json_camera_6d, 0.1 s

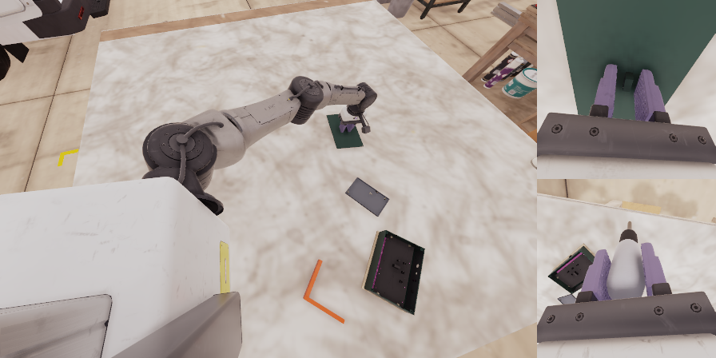R 317 442 197, 12 58 81, -82 52 -25, 34. L 362 -242 841, 0 43 90, -99 9 -4, 24. Base. Camera 1455, 0 -42 -91
{"right": {"position": [0.317, 0.442, 0.197], "rotation": [0.563, 0.632, -0.532, -0.818, 0.518, -0.250], "gripper": 0.034}, "left": {"position": [0.362, -0.242, 0.841], "rotation": [0.102, 0.896, -0.433, -0.995, 0.094, -0.041], "gripper": 0.024}, "base": [0.000, 0.000, 0.000]}

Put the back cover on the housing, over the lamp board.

{"right": {"position": [0.317, 0.441, 0.197], "rotation": [0.563, 0.632, -0.533, -0.818, 0.518, -0.250], "gripper": 0.013}, "left": {"position": [0.362, -0.241, 0.843], "rotation": [0.101, 0.897, -0.431, -0.995, 0.093, -0.040], "gripper": 0.024}, "base": [0.000, 0.000, 0.000]}
